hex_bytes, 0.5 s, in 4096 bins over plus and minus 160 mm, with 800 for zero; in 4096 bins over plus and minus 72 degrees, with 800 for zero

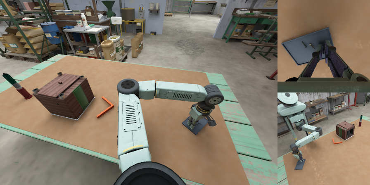R 317 562 325, 0 100 0, -94 0 -34, 6. Base. Head 14 43. Camera 581, 0 68 73, 100 0 0

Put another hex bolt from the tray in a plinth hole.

7A88667177F880C755F4A800800800800800
